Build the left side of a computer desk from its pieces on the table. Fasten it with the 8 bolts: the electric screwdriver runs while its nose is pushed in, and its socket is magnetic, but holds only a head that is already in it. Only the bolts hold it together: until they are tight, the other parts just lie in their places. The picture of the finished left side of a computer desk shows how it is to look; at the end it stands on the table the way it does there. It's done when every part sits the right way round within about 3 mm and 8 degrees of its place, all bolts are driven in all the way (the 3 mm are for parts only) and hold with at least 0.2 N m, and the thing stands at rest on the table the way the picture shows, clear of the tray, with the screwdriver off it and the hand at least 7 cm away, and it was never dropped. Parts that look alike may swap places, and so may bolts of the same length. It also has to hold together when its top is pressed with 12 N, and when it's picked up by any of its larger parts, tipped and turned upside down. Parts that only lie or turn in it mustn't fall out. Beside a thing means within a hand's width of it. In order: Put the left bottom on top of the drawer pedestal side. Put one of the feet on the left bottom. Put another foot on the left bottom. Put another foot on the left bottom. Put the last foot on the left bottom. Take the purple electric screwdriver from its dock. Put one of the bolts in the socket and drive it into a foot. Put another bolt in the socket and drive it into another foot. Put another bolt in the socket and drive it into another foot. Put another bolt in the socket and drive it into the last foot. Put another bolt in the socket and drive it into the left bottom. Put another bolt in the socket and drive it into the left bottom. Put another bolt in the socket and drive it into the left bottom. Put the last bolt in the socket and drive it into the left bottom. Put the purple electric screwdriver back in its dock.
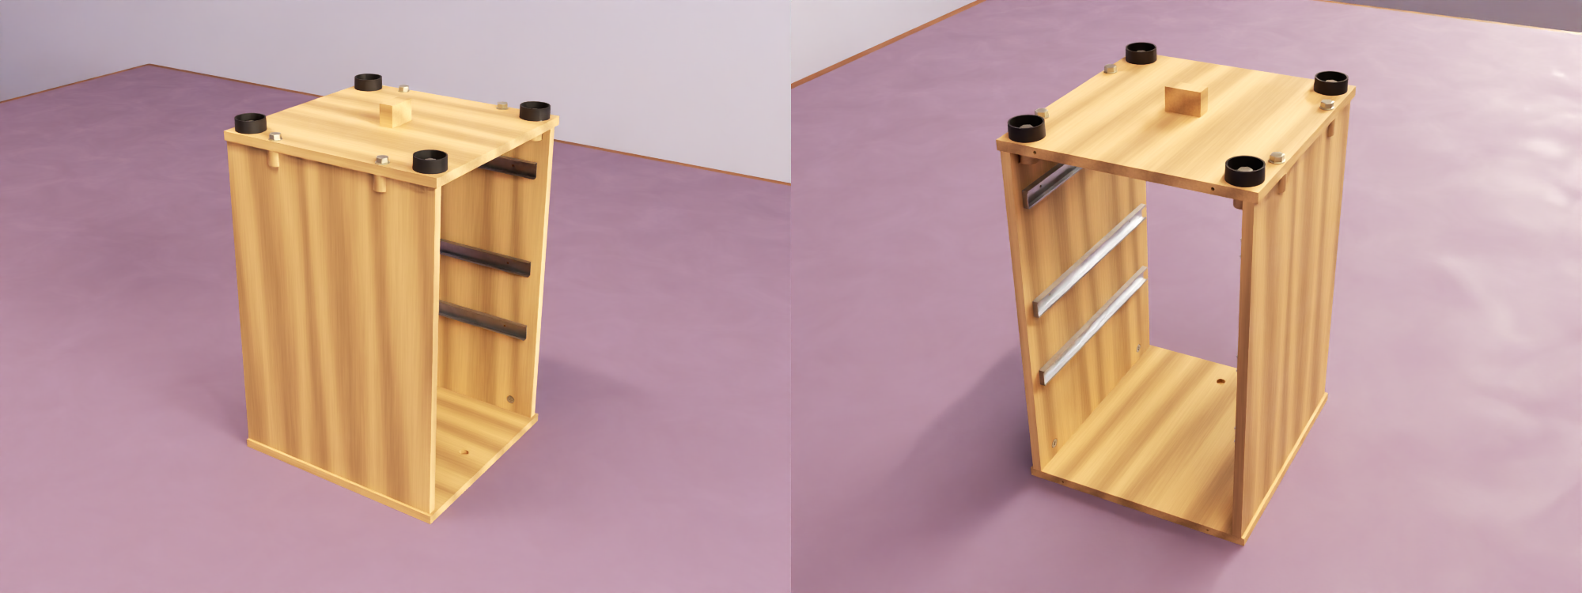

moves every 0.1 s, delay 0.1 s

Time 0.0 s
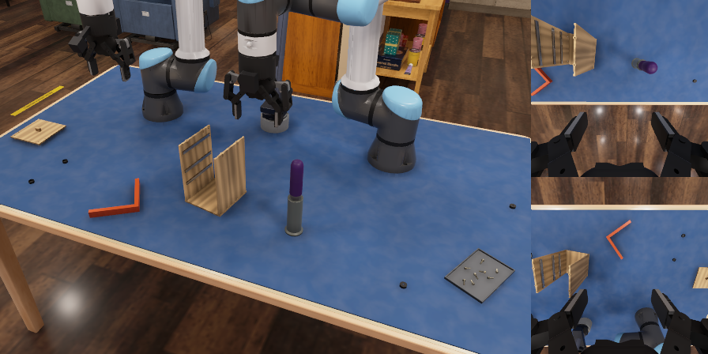C537 R405621518500600500407500537085 L495627474500600500593500463085

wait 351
R498501501500501500500
R493505506500503500500
R487509512500506500494
R478515518500510500500
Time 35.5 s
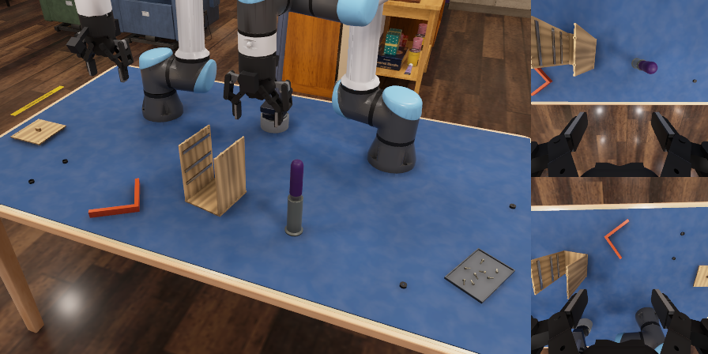C537 R402623520500600500409500542079 L495627474500600500593500463085

R471520524500514500496
R466523528500516500500
R464524530500516501495
R463525531500516501500
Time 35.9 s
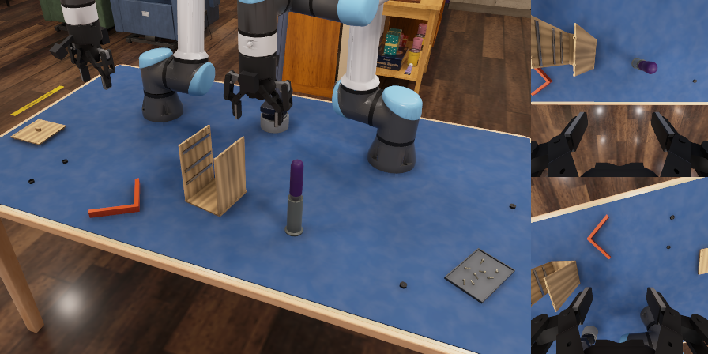C537 R390632530501600500419500559070 L495627474500600500593500463085

R463525530500517501496
R464524528500517501500
R464524529500516501495
R463524529500516501500
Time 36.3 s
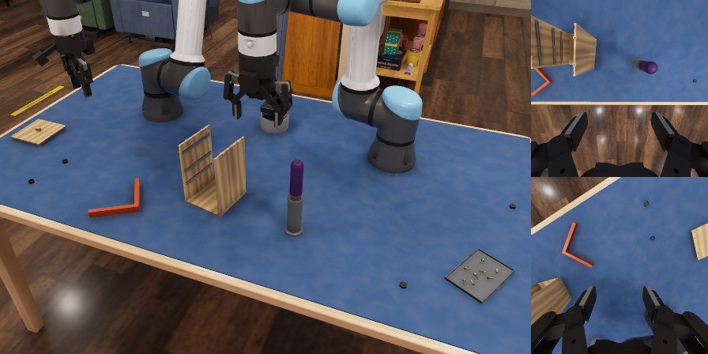C537 R372644545500600499439501579061 L495627474500600500593500463085

R463525529501517501495
R463525530501517500500
R464525530500516501495
R464525531500516501500
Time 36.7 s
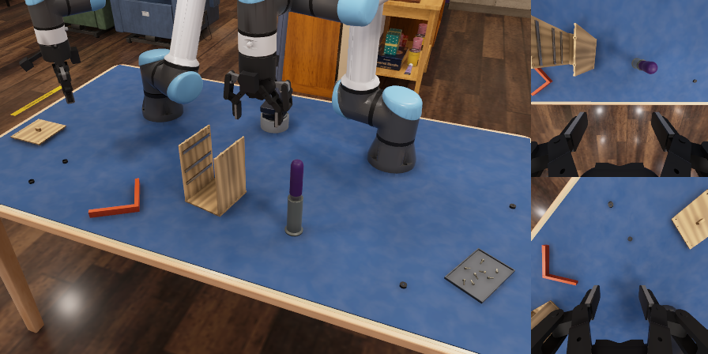C537 R356655558501600499460501592051 L495627474500600500593500463085

R463526531501517501495
R463525530501517501500
R463525529501517501496
R463524529501516501500
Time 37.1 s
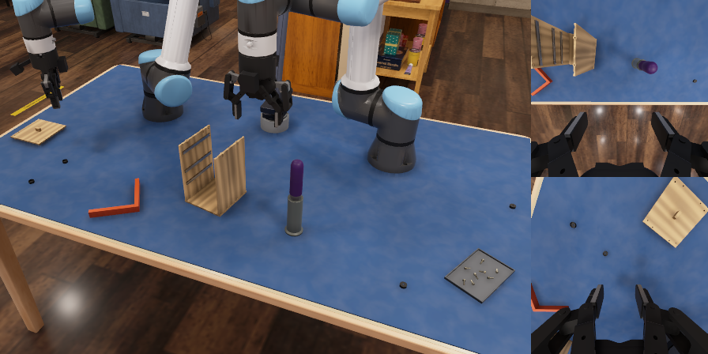C537 R342665570501600500482501598041 L495627474500600500593500463085

R463525530500516501495
R463526530500517501500
R464525529501517501495
R463525529501516501500
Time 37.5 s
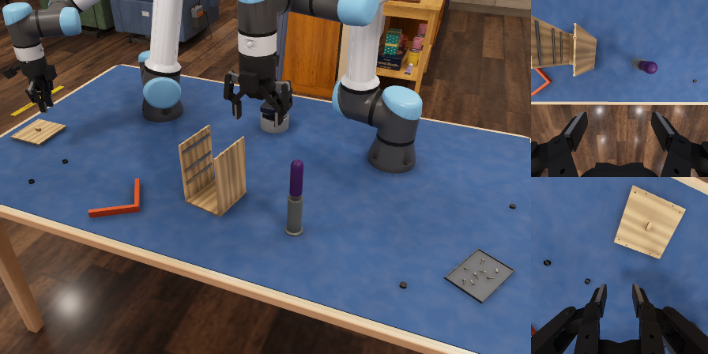C537 R324677585501600500511500599032 L495627474500600500593500463085

R463526529501516501495
R466528526501515501500
R471529522500513501500
R478529516500509501500
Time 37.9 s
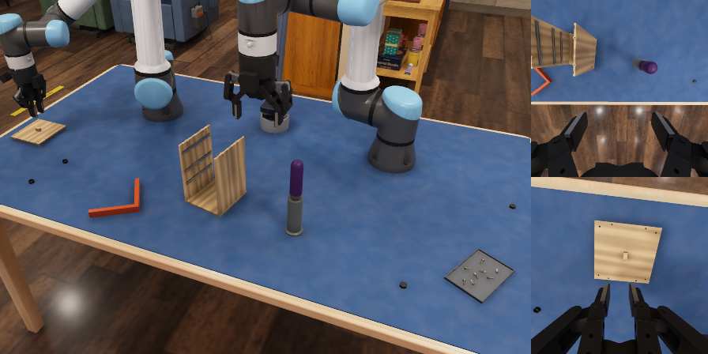C537 R309689597501600500533500594027 L495627474500600500593500463085

R486526510501506501500
R493520505
R497512502500501501503
R499507500500500501503
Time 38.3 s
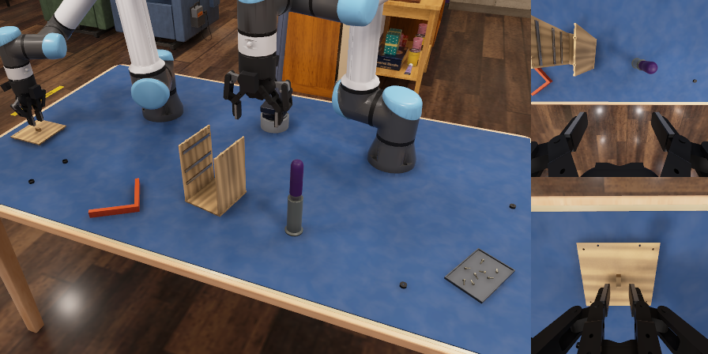C537 R306698600501600500538500592031 L495627474500600500593500463085

R500505500500500501495
R500503500
R500502500
hold
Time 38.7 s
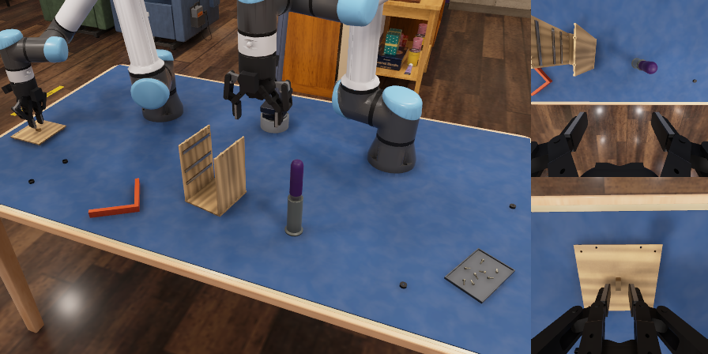C537 R306700600500600500538500592026 L495627474500600500593500463085

hold
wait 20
R500502499
R500506499
R499510500
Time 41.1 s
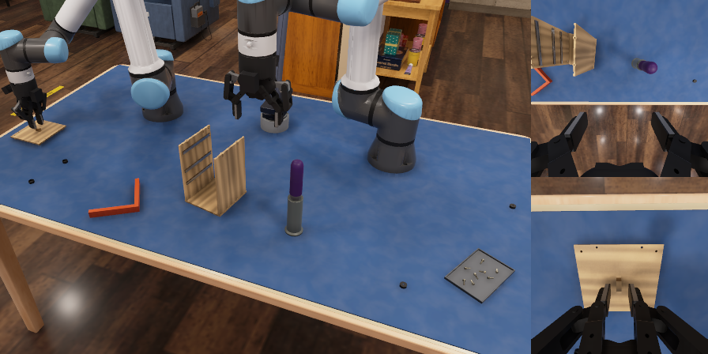C537 R306701600500600500538500592026 L495627474500600500593500463085

R499509500
R500506500
R500503500
hold
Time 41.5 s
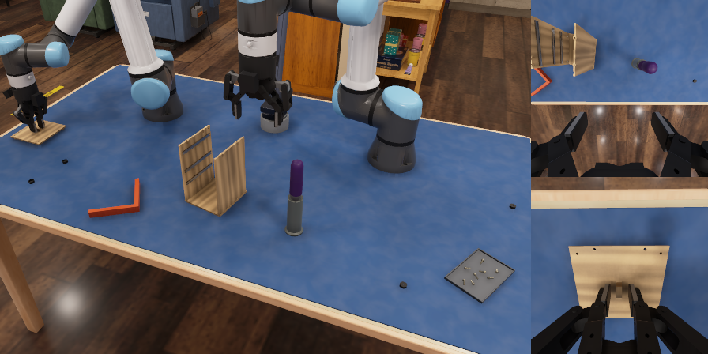C537 R305704600500600500538500592026 L495627474500600500593500463085

hold
R500500500500499500474
hold
hold
hold
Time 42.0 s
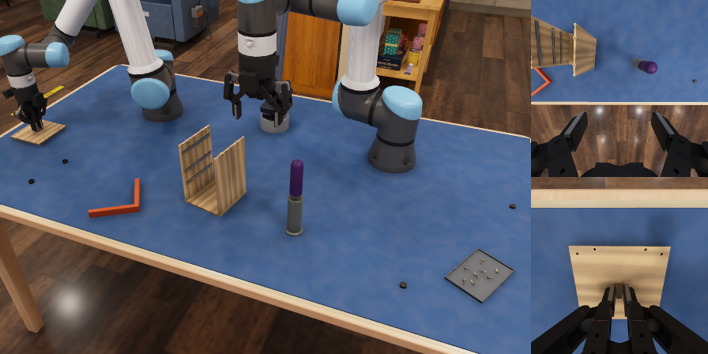C537 R305704600500600500537500593007 L495627474500600500593500463085

hold
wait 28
R500496500 L503502498
R500488500 L508507495499501501500
R505477497500498500500 L517514491497502502493
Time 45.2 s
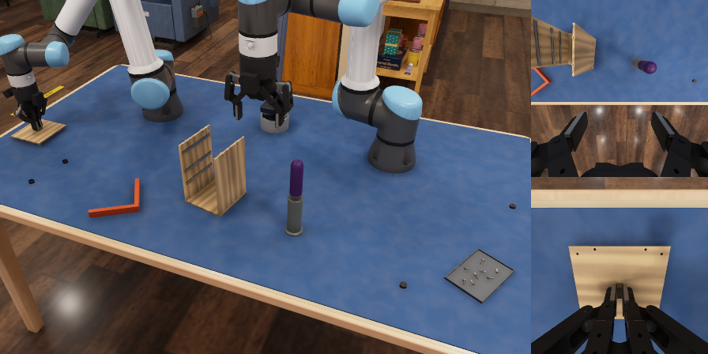C537 R305702600500600500537500593007 L497628473499600500593501462085

R512468492500494500500 L526520487496502503500
R521468487500489500500 L532525484495503503494
R528476484501484500500 L535527482494503504500
R532482483501482500500 L537529481494503504495
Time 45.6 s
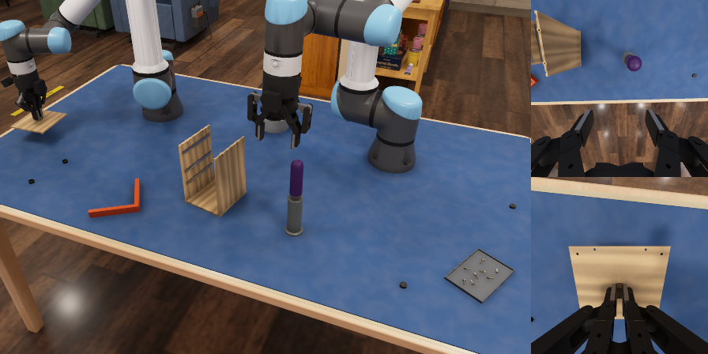C537 R314689594499600500522500598007 L510639466494600493591503458072

R533484483500482499500 L538529481494503504500
R534485482500482499500 L538529482493503503494
R534485481500482499500 L538530482493503503500
R533486482500482499500 L537530481493503503495
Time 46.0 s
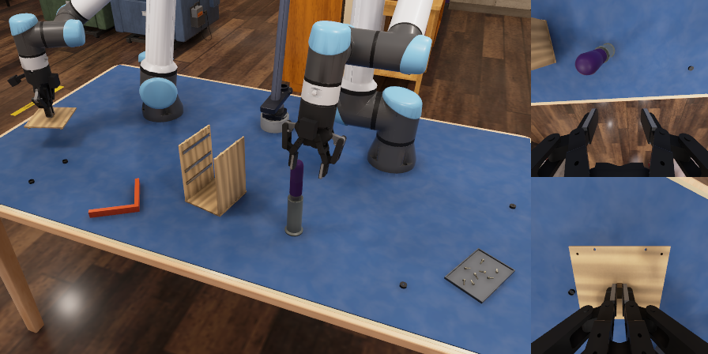C537 R329682587499600500495499600007 L527652458488598485589504454060

R534486482500482500500 L539530481493503503500
R534486482500482500500 L538529482493504503494
R534486482500482499500 L538530481493503503500
R533486482500482499500 L538529480494503503494
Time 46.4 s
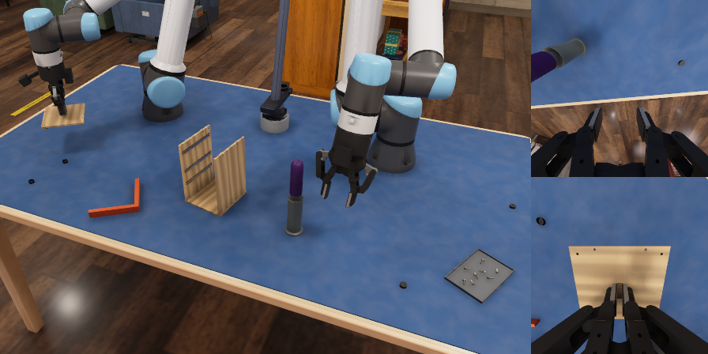C537 R344676579499600501467499595007 L543665449482596477586504449049

R534485482500482499500 L539530480494503503500
R534485482500482499500 L537530481493503503495
R534486481500482499500 L537530482493503503500
R533486482500482499500 L537529482493503503494
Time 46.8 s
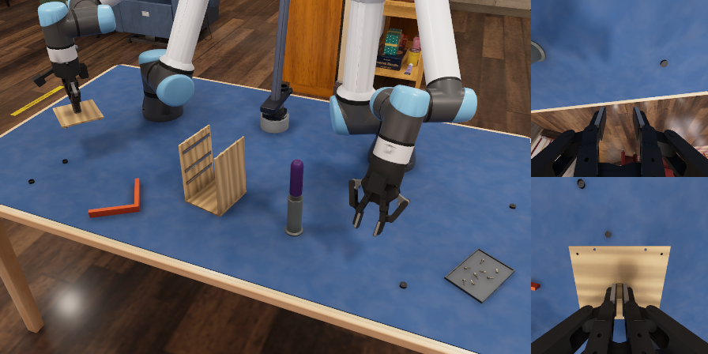C537 R359670571498600501443498582007 L560678441476592469583503444038

R533485482500482500500 L538531482493503503500
R533485482500482500500 L535532484494502502496
R534486481501482499500 L530533486494502502500
R533486482501482499500 L522531489
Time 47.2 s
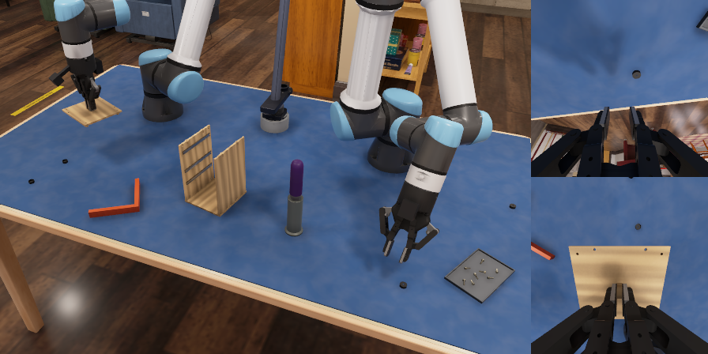C537 R374664563498600501422497563007 L575692433471588462580501440028

R533486482500482499500 L514529493497500501500
R533486482500482499500 L507523496
R534485482500482499500 L503516499499500500500
R533485482500482499500 L501509499499500500503
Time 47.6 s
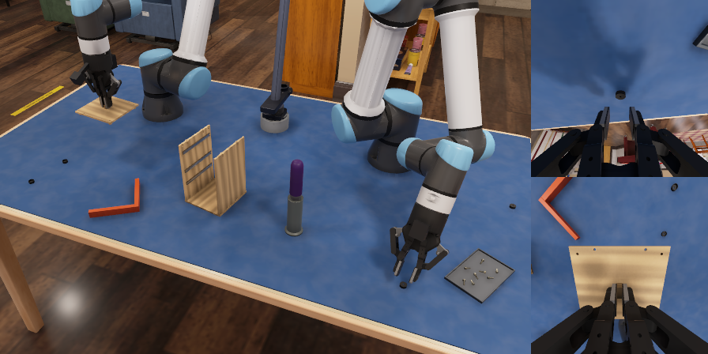C537 R389657555498600501408497539007 L579702431470587460580500440028

R532486481500482499500 L500506500500500500503
R532486481500482499500 L500504500500500500495
R533485481501482499500 L500503500
R533486482501482499500 L500502500
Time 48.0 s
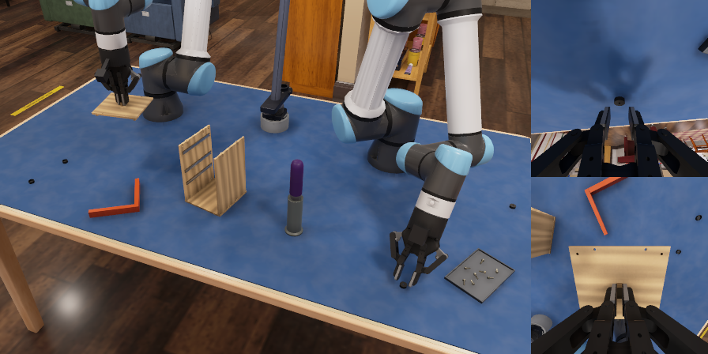C537 R403651547497600502401497512007 L579704431470586460580500440027

R533488482500482499500
R533489481500482499500
R534489481500482499500
R534489481500482500500
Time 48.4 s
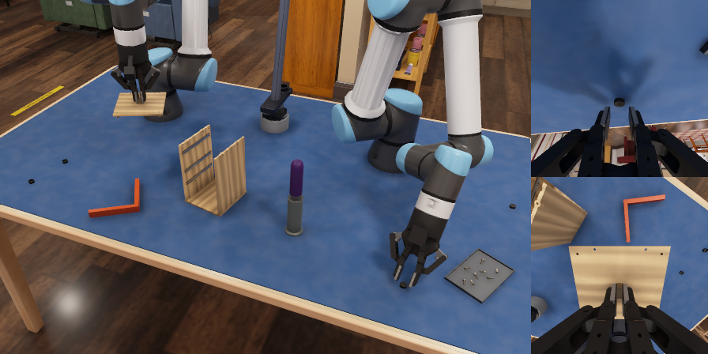C537 R418645538497600502401498484007 L579704431470586460580500440027

R533491481500483500500
R533493481501483499500
R534494481501482499500
R534495481500482499500
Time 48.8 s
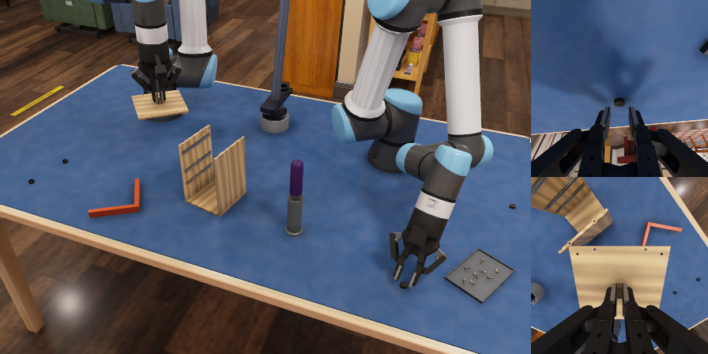C537 R433642530496600502409498458007 L579704431470586460580500440027

R534498482500482499500
R534501482500482499500
R533505481500482499500
R534508481500482499500
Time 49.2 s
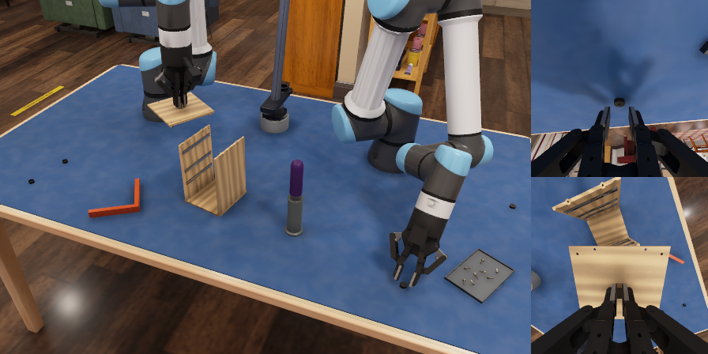C537 R449642522496600502425498434007 L579704431470586460580500440027

R534510482501483499500
R531513483500484499500
R525518486500486499500
R518519490500491499500
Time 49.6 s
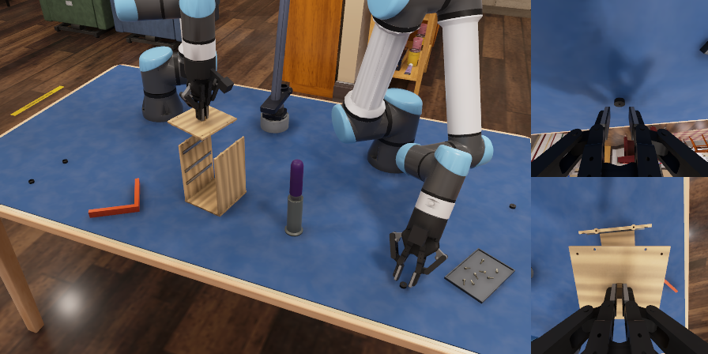C537 R462648515496600502443500418007 L579704431470586460580500440027

R509517495500496499500
R503512498499498499500
R500508499
R500505500
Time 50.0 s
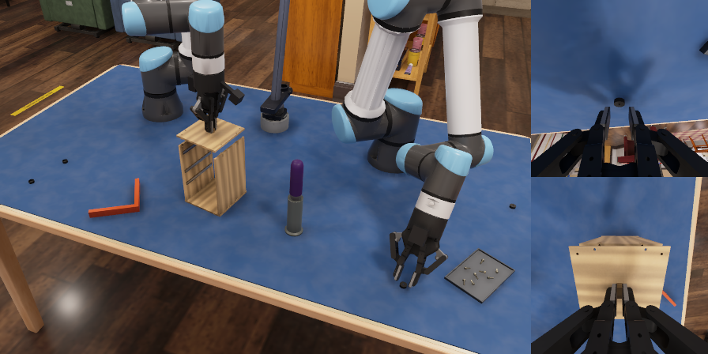C537 R465654513497600502447500415007 L579704431470586460580500440027

R500504500
R500502500
R500501500
R500501500
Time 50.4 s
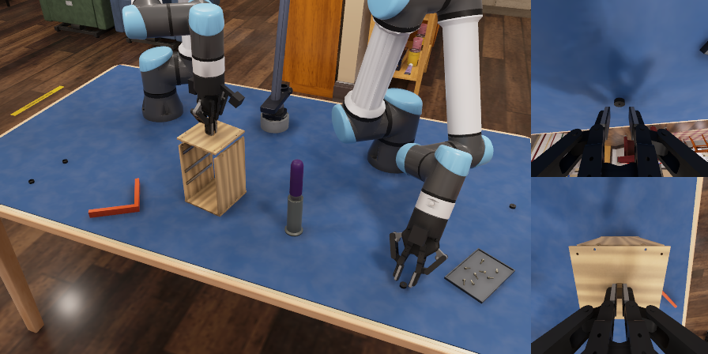C537 R465655513497600502447500416007 L579704431470586460580500440027

hold
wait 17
R500501500
R499502499
R499503499
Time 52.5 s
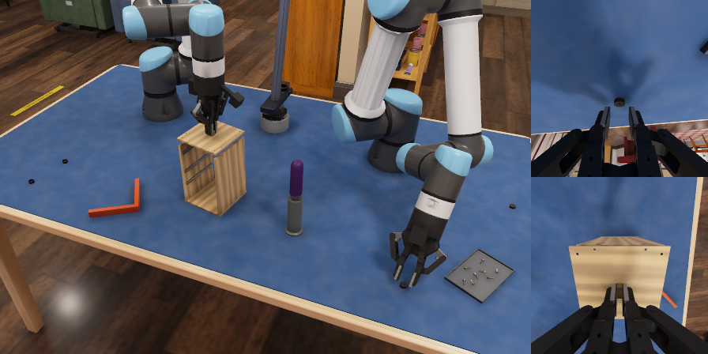C537 R465656513497600502446500416007 L579704431470586460580500440027

R500503500
R500503500
R501503499
R502502499
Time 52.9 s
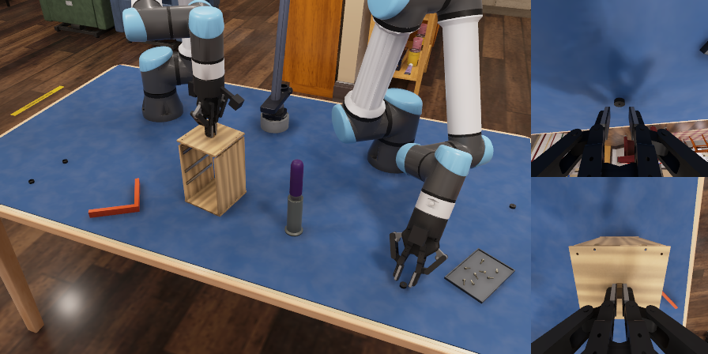C537 R465657513497600502446500416007 L579704431470586460580500440027

R502501499
R501502500
R501503500
hold
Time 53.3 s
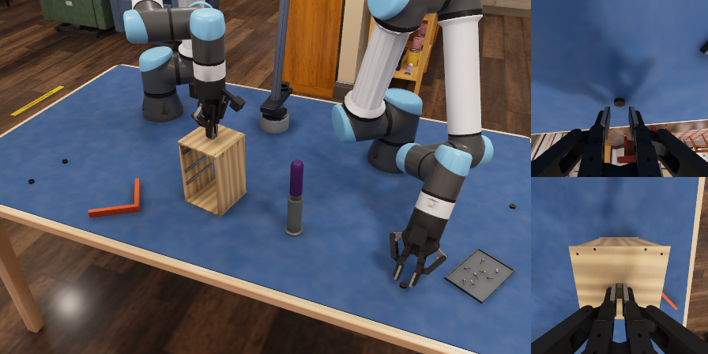C537 R465658513497600502446500416007 L579704431470586460580500440027

R500500500
hold
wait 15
R500501500500500499500
R499502501499500498500
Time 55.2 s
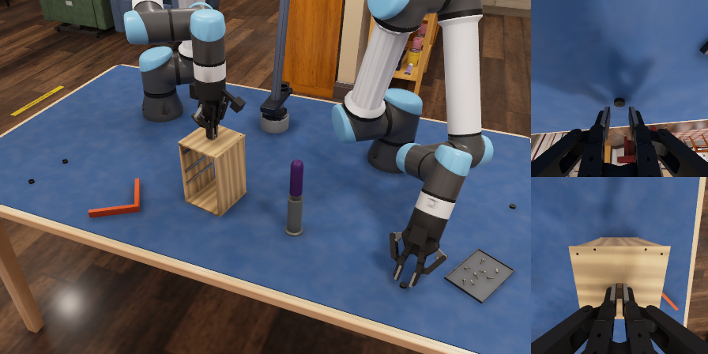C537 R465658513497600502446500416007 L579704431470586460580500440027

R498502501499500498500
R499502500499500498500
hold
hold
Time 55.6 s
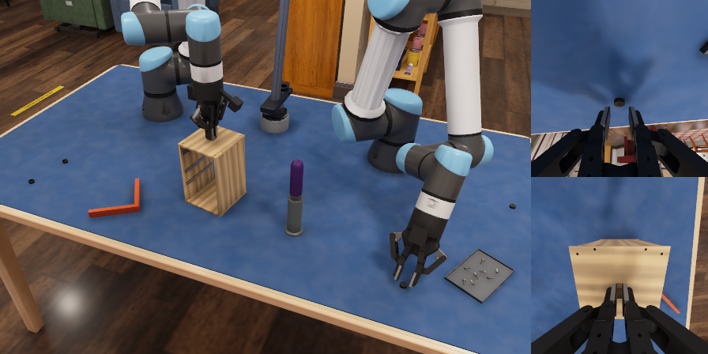C537 R465659513500600500447500416007 L579704431470586460580500440027

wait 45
L500501500
hold
L500502500
L500503500
L500503500
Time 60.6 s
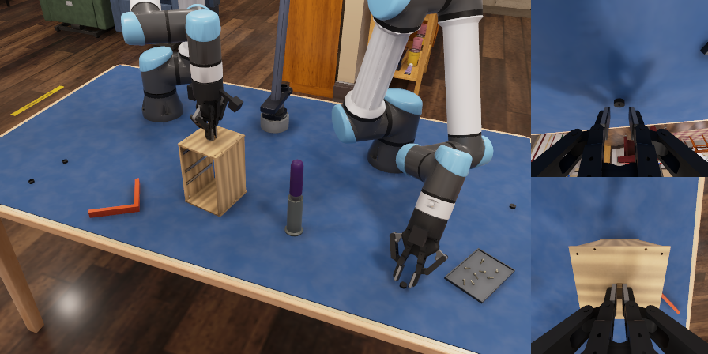C537 R465659513500600500447500416007 L579705431470586460580500440027

L500503500
L500503500
L500503500
L500502500
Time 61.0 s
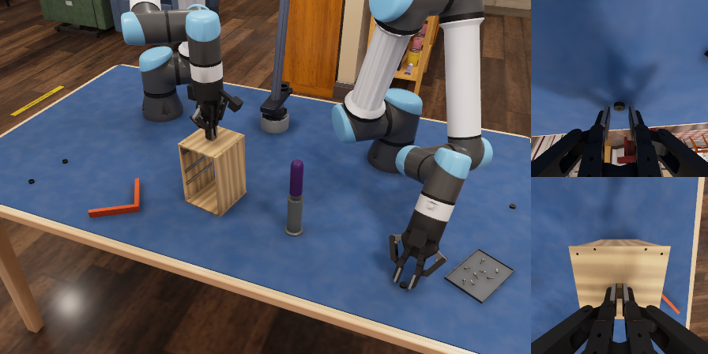C537 R465659513500600500447500416007 L579706431470586460580500440027

L499502500
L499503500
L500503500
R500500500 L500500500
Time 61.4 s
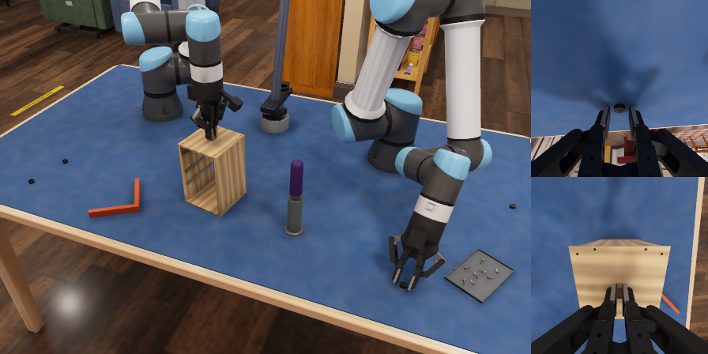C537 R465659513500600500447500416007 L579707431470586460580500440027

hold
hold
hold
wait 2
L500500500500500500473
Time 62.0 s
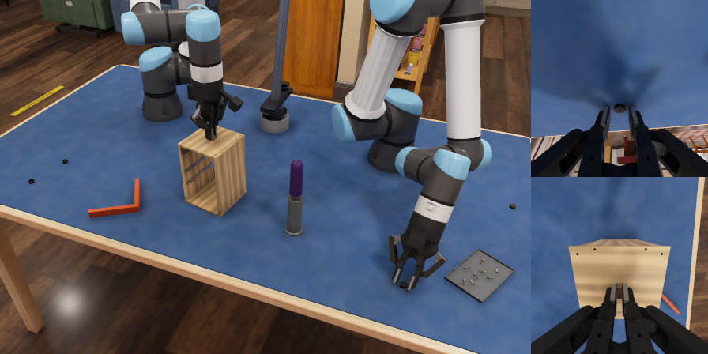C537 R465659513500600500446500416007 L579707431470586460580500440027

hold
hold
hold
hold
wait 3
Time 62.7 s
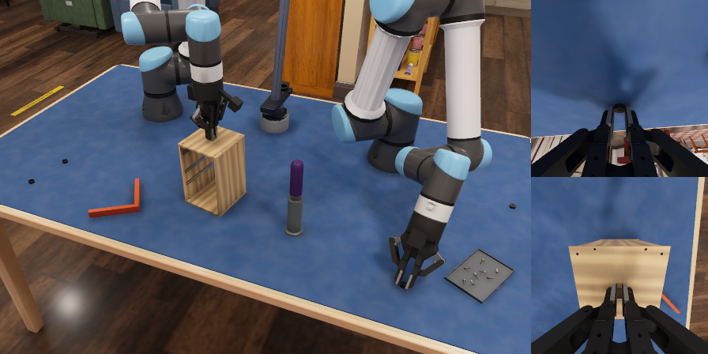C537 R465659513500600500446500416007 L579707431470586460580500440015

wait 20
R500500500500500500519 L500499500
L500492500
R500499500 L499483501
R500492500 L494471504501497502500
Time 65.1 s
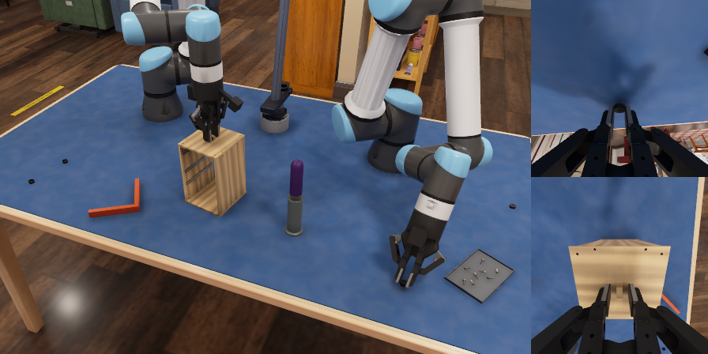C537 R465659513500600500446500416026 L579703431470586460580500440015

R500484500500501499500 L488462509501494504500
R499479500501506498500 L481458515501492506500
R497480499502511496500 L475459519501490509500
R497487499502515494500 L471460521501488510500
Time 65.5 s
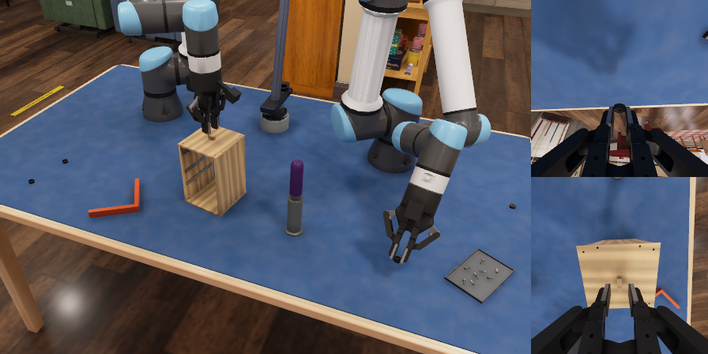C537 R464651513503600501439503421026 L571686437467584456586508450015

R497495500503517493500 L470460522502488511500
R497499500503517493500 L470461523503488512500
R496498499504516493500 L469462523503488513500
R497498499504516493500 L468464524503489513500
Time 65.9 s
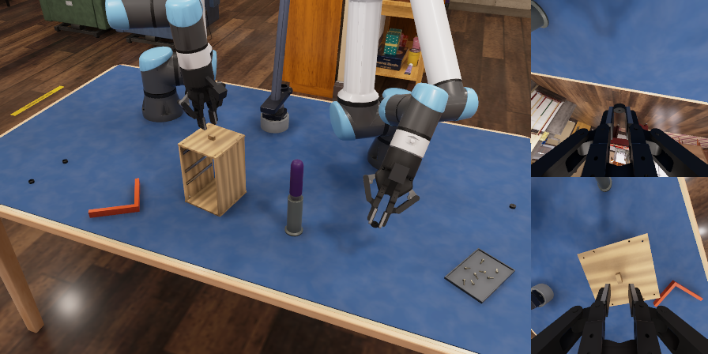C537 R463649513513599503424512436026 L559670446462580452591523466015

R497499499505517494500 L468465524504489514500
R496498499505517494500 L469468524505489515500
R496498499505516494500 L469472525505490515500
R497498499506516494500 L468475525505491515500
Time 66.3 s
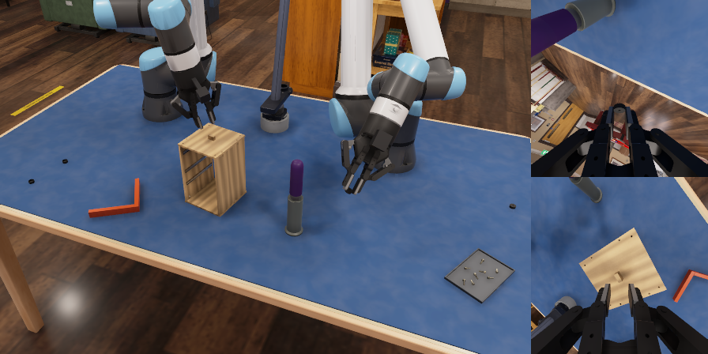C537 R462648512523597505412523459026 L546656457455574450589544484015

R497499499507516494500 L467479524506491515500
R497499500507516494500 L468482522506491515500
R496498499507516494500 L469482522506492516500
R496498499507516494500 L469482523507493516500
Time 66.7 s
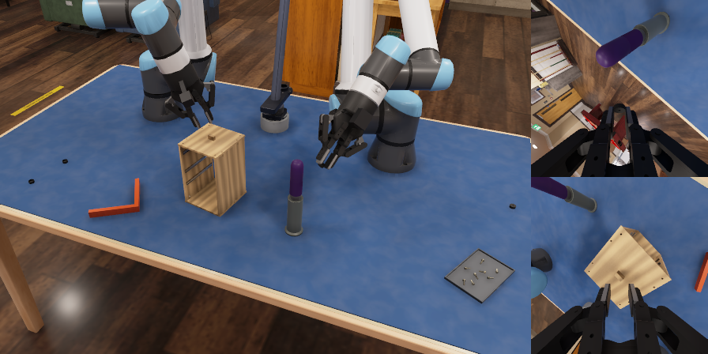C537 R460647512535593508407535488026 L530646469445566449576565503015

R496499499508516494500 L469482523508493516500
R497498500508515495500 L470483522509494515500
R497498500509515495500 L470485522509494515500
R497498500509514494500 L471489522509495515500
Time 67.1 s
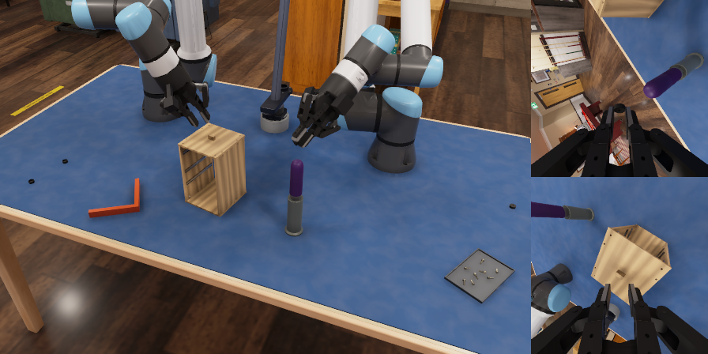C537 R459647512544589510411543515026 L517638479436559451558579520015

R496499499510515494500 L472492523510495516500
R496499499510514495500 L472496522511496515500
R496499499510514495500 L471499522511497515500
R497498499511514495500 L471501521511497515500
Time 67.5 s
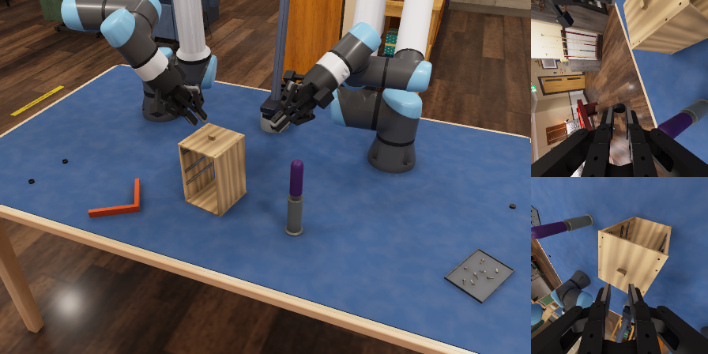C537 R457646511554583512421545541026 L504636489427552455537585537015

R497498499511514495500 L471501521512497514500
R496498499512513495500 L472502521513498514500
R496498499512513495500 L473504522513499514500
R496498499512513496500 L471506522513499514500
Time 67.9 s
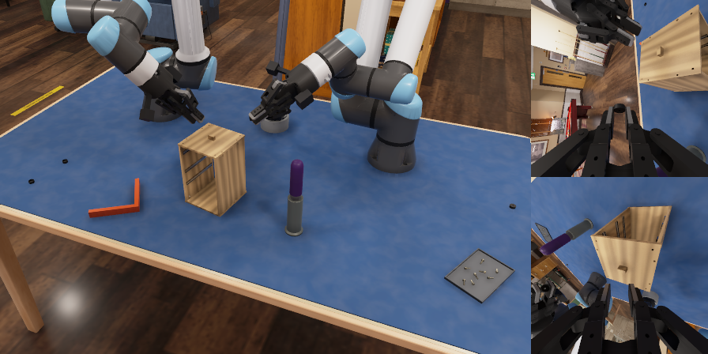C537 R455645511562577514435541564026 L492637499419544461518582555015

R497498500512512496500 L469506521513499513500
R497498499513512495500 L464505518512500511500
R496498499513512495503 L459504514510500509500
R496498499514512495500 L462503509506500506500
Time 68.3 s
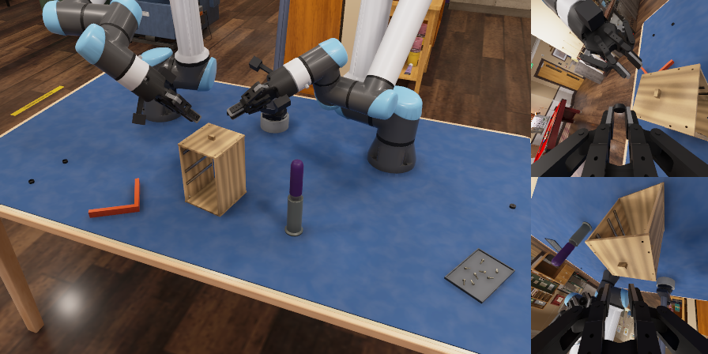C537 R454644511570570515451531581030 L476639507413537467504572569015

R496498499514512496495 L470502504
R496498499514510496500 L481501501
R497498499514510496500 L490500500500500501500
R497499499515510496500 L496500499
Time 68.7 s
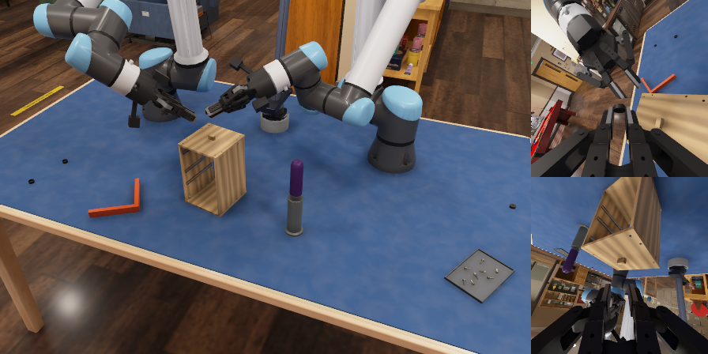C537 R452643510576563517466517592025 L467639508413536467503571571015

R496498499515510496500
R496498500515509496500
R497498499515509496500
R496498499516509496500
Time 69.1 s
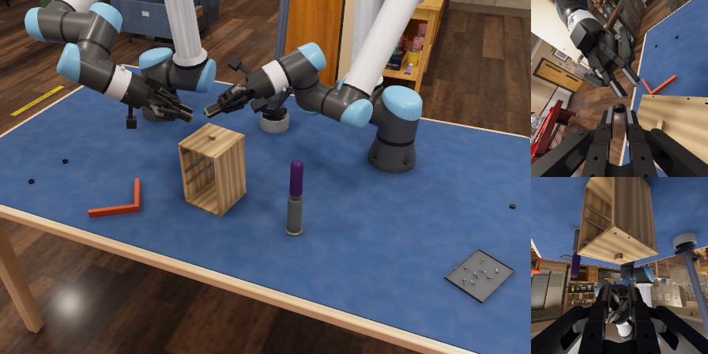C537 R450643510583553518482493598025 L466640508412535467502571571015

R496498499516509496500
R497498499516508496500
R497498499516507496500
R496498499517507496500
